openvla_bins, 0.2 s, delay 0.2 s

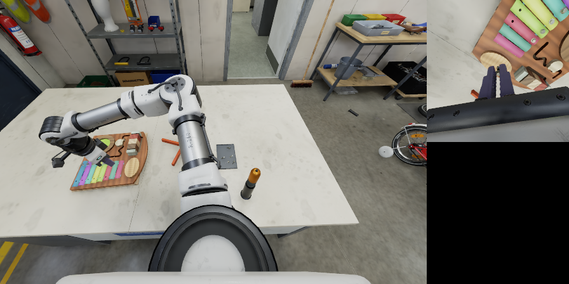R -416 82 632, 8 51 86, -82 -45 34, 8. Base. Head 0 52. Camera 685, 0 -62 -79

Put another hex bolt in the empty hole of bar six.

109 142 139 137 125 114 17 128 128 128 128 128
